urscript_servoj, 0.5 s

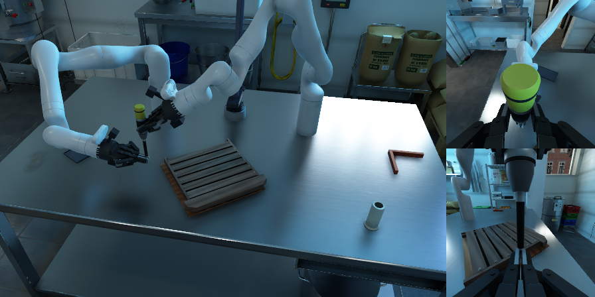R joints -53 79 -50 90 -25 63 130, 521 -242 124, 0 99 -16, 100 0 0, 2. L joints 31 38 -3 85 -71 41 -77, 519 -209 267, 7 -82 -57, -100 -8 0, 31. Camera 1415 218 914, -78 -15 -61, -19 98 0
servoj([-0.9229, 1.3825, -0.8645, 1.5699, -0.4440, 1.0912, 2.2696]) # right
rq_move(250) # right
servoj([0.5426, 0.6717, -0.0565, 1.4852, -1.2426, 0.7194, -1.3360]) # left
rq_move(161) # left

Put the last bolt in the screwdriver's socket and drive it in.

servoj([-0.9247, 1.3820, -0.8677, 1.5702, -0.4469, 1.0952, 2.2693]) # right
rq_move(255) # right
servoj([0.5523, 0.6718, -0.0404, 1.4706, -1.2127, 0.7304, -1.3764]) # left
rq_move(254) # left
